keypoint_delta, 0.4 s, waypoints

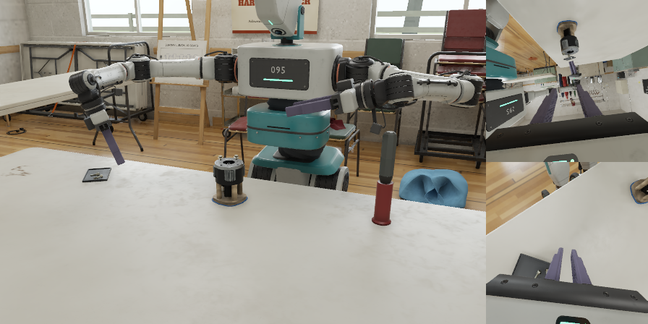R -397 441 1308, 31 95 3, 36 -9 -93, 20. L 131 242 1108, -87 26 41, -43 0 -90, 50. Base. Camera 515, 0 33 94, 100 1 0

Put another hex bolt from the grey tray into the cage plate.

R477521528434509491439514493 L500500500500500500500500500 B500500500
